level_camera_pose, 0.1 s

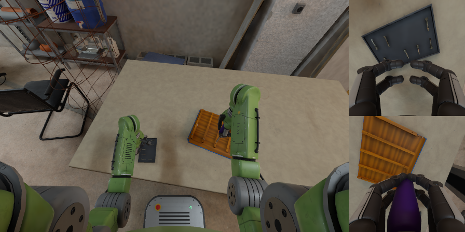R 242 627 331, 0 100 -1, -1 -1 -100, 0, tips 20 -7 144, 18 7 145, -18 12 145, -18 -18 146. L -204 792 320, -3 100 1, -39 0 -92, 11, tips 18 14 130, 18 -14 130, -18 -14 130, -18 14 130. Base. Head 0 56. Camera 1581, 0 83 56, 100 0 0
R560657333500600499499499400000t500500500i500500500m500500500r500500500 L449698330497600501461500408011t500500500i500500500m500500500r500500500 B500500500 E500500

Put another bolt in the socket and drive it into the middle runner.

R560659333500600499500499400000t498512493i500477487m500475487r500528487
